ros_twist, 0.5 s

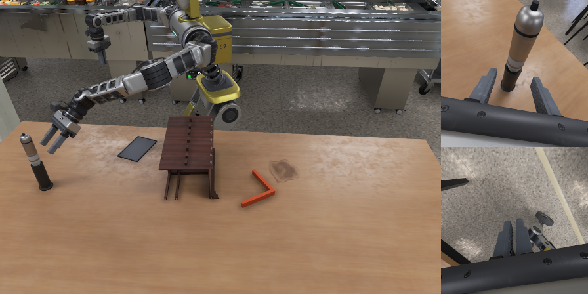R 432 -331 143, -1 0 -100, -73 -69 1, 7. L 672 362 156, 75 33 -57, 40 -91 -1, 56. Base. Camera 420 1477 888, -26 -75 -61, -94 33 -1

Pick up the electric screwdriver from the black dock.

right_twist: {linear: {x: 0.000, y: 0.000, z: 0.000}, angular: {x: 0.00, y: 0.00, z: 0.00}}
right_gripper: {position: 0.009}
left_twist: {linear: {x: 0.033, y: 0.015, z: -0.002}, angular: {x: 0.00, y: 0.00, z: 0.00}}
left_gripper: {position: 0.049}
cmd_vel: {linear: {x: 0.000, y: 0.000}, angular: {z: 0.000}}
